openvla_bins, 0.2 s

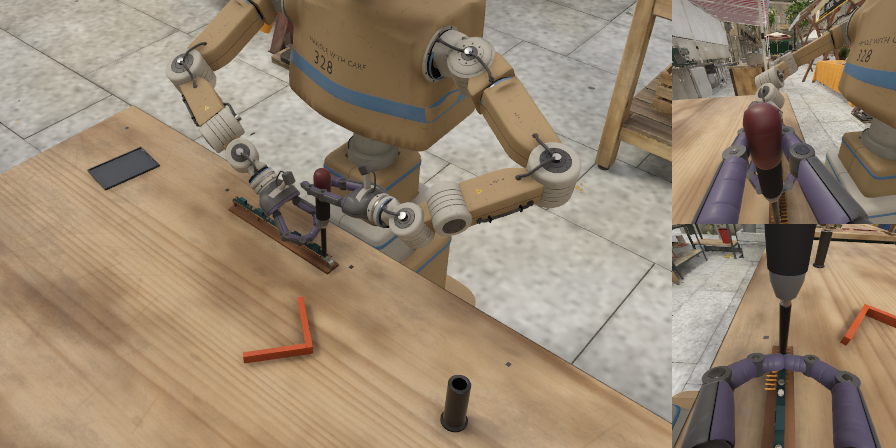R -46 33 1637, 65 75 -10, -67 50 -55, 0, tips 0 -6 130, 0 5 130. L -23 -87 1536, -67 -38 63, 73 -47 50, 12, tips 0 -7 150, 0 -36 157. Base. Camera 1178, -1 -74 -67

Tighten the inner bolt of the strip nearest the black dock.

128 128 128 128 128 128 0 128 128 128 128 128 128 128 128 128 128 128 128 0 128 129 129 128 128 128 128 128 128
